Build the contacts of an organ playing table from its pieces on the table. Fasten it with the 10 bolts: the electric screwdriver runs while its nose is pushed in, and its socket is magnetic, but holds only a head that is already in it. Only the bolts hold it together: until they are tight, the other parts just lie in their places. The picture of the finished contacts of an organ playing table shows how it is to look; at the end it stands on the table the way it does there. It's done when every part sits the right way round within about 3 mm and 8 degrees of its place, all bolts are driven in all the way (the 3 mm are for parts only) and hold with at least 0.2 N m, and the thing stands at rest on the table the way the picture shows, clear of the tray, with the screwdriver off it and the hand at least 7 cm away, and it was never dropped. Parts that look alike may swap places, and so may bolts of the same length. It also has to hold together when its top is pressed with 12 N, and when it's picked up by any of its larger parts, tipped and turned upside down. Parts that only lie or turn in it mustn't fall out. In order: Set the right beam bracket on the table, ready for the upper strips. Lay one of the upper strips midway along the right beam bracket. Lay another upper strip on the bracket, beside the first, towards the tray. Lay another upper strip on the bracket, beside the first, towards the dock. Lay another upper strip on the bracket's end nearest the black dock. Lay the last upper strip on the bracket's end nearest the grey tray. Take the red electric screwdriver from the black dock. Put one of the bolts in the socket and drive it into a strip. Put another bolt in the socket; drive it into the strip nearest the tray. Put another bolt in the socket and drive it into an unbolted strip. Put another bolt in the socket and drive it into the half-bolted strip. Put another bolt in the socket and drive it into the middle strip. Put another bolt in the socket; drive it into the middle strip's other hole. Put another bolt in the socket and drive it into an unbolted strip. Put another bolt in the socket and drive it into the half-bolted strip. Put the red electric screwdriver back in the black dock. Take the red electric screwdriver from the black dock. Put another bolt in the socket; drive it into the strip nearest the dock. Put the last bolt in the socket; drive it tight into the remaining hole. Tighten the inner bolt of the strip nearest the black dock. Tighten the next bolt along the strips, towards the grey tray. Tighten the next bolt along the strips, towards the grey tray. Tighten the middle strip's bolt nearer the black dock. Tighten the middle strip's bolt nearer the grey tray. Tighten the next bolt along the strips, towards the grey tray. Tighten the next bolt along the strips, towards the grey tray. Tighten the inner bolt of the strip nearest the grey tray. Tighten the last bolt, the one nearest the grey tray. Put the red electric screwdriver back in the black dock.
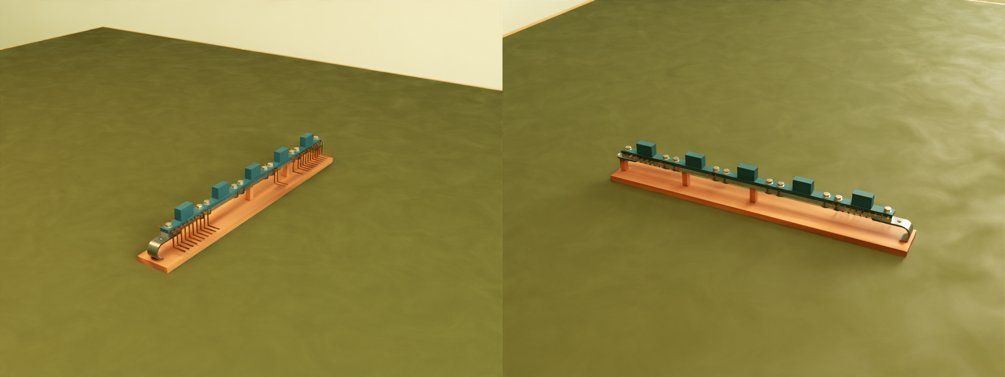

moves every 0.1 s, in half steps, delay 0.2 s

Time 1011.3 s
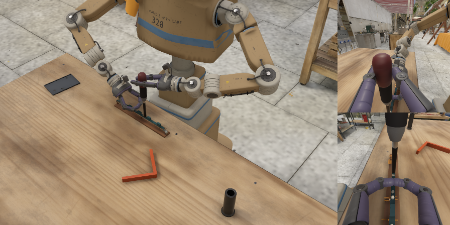C542 R461779566561556444433500426000t500494629i500504630e394721653 L469736569410507543543497590009t500489649i500464657e590719539

Lt512454460i488557486
Lt512454459i488557486
Lt512454460i488557486
Lt512454460i488557486
Lt512454459i488557486
Lt512454460i488557486
Lt512454460i488557486
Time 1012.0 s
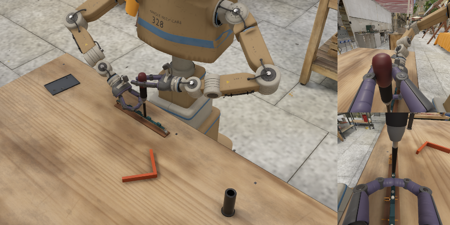C542 R461779566561556444433500426000t500494629i500504630e394721653 L469736568410508543543497590009t500489649i500464657e590719539

Lt512454459i488557486
Lt512454460i488557486
Lt512454460i488557486
Lt512454459i488557486
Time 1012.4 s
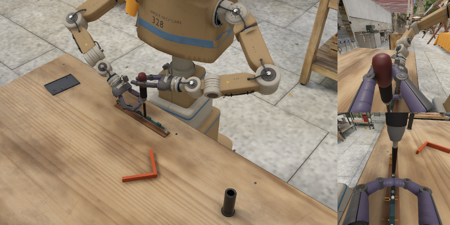C542 R461779566561556444433500426000t500494629i500504630e394721653 L469736568410508543543497590009t500489649i500464657e590719539

Lt512454460i488557486
Lt512454460i488557486
Lt512454459i488557486
Lt512454460i488557486
Lt512454460i488556487
